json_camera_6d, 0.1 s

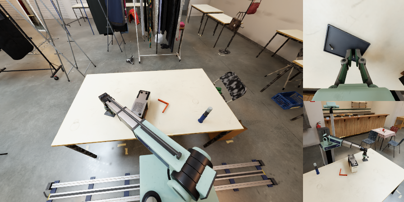R -397 119 1026, 0 64 77, 99 -13 11, 10. Base. Camera 1658, 0 -63 -78
{"arm": {"position": [-0.397, 0.119, 1.026], "rotation": [-0.171, -0.758, 0.629, 0.985, -0.129, 0.112], "gripper": 0.010}, "base": [0.000, 0.000, 0.000]}

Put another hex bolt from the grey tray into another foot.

{"arm": {"position": [-0.397, 0.120, 1.026], "rotation": [-0.171, -0.759, 0.629, 0.985, -0.128, 0.113], "gripper": 0.010}, "base": [0.000, 0.000, 0.000]}
